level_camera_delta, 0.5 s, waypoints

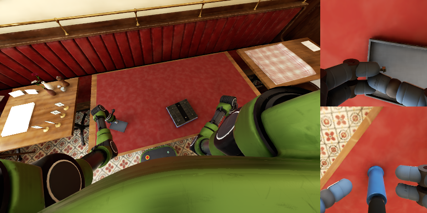R 496 823 298, 0 100 0, -85 0 53, 48, tips 0 -33 130, 12 32 131, -12 32 131. L -439 948 312, -25 97 6, 93 25 -25, 0, tips 0 2 127, 12 -2 129, -12 -3 130. Base. Camera 1737, 0 90 44, 100 0 0

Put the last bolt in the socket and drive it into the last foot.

R542530562504501501499t500500500i500500500m500500500 L500500500500500500500t500496497i500503498m500504498 B500500500
